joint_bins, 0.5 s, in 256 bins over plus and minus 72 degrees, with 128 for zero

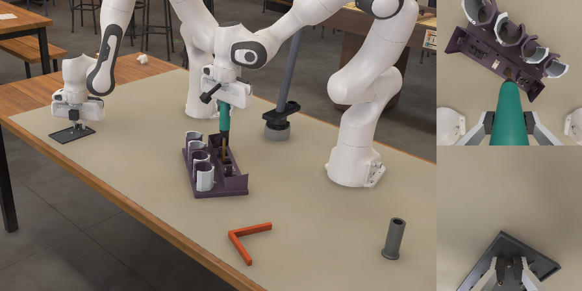R joints -12 31 -8 132 13 18 -68, 537 -550 17, 1 0 -100, -59 81 0, 11. L joints -69 19 118 147 -24 45 68, 338 29 218, 0 0 -100, -1 -100 0, 36. Camera 1479 1068 888, -65 -61 -46, -70 72 4

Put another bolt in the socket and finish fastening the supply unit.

132 127 127 126 127 132 132 35 128 128 128 128 128 128 128 84
